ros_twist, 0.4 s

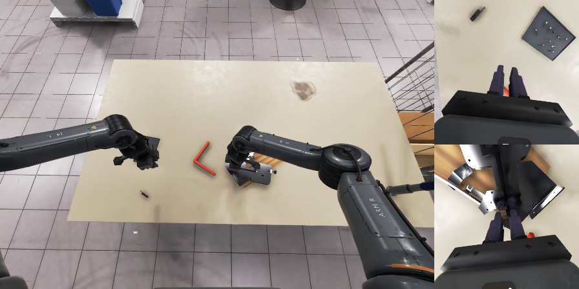R 437 -82 40, 1 0 -100, -98 20 -1, 18. L 421 271 147, 0 0 -100, 98 17 0, 16. Base. Head 0 69. Camera 216 0 894, 36 0 -93, 0 -100 0

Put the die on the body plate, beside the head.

right_twist: {linear: {x: 0.007, y: -0.006, z: 0.000}, angular: {x: 0.00, y: 0.00, z: 0.00}}
right_gripper: {position: 0.013}
left_twist: {linear: {x: 0.000, y: 0.000, z: 0.000}, angular: {x: 0.00, y: 0.00, z: 0.00}}
left_gripper: {position: 0.016}
cmd_vel: {linear: {x: 0.000, y: 0.000}, angular: {z: 0.000}}
head: {pan: 0.00, tilt: 0.00}
